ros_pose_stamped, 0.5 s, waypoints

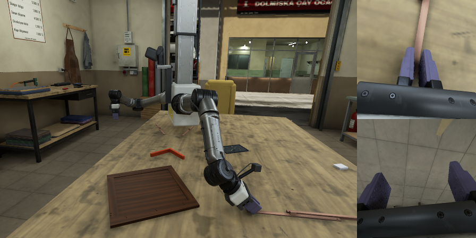R 491 -197 841, 0 0 -100, 0 100 0, 94. L -73 892 782, -71 18 -68, 25 97 0, 12. Base. Camera 292 1432 1235, -18 -95 -25, -98 18 2
right_pose: {position: {x: 0.4911, y: -0.1974, z: 0.8413}, orientation: {x: 0.001, y: -1.000, z: 0.001, w: 0.001}}
right_gripper: {position: 0.0940}
left_pose: {position: {x: -0.0735, y: 0.8917, z: 0.7822}, orientation: {x: -0.113, y: -0.909, z: -0.050, w: 0.397}}
left_gripper: {position: 0.0117}
base: {forward: 0.0000, left: 0.0000, turn_left: 0.000}

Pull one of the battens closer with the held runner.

left_pose: {position: {x: -0.0771, y: 0.8669, z: 0.7833}, orientation: {x: -0.018, y: -0.919, z: -0.009, w: 0.395}}
left_gripper: {position: 0.0088}
base: {forward: -0.0001, left: 0.0000, turn_left: 0.000}
